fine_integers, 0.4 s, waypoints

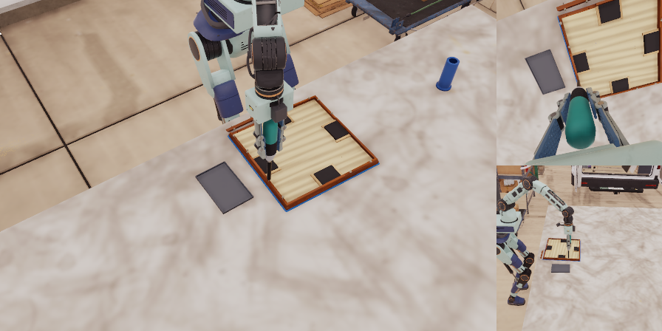R 557 -303 161, 4 1 -100, 6 100 1, 35. Base. Camera 1214 -796 1099, -53 34 -78, 56 83 -1
55652,-30269,16132,987,31005,154,3515,0,0,0

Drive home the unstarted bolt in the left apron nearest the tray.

55652,-30269,15332,1087,30987,188,18,1,-14,-1
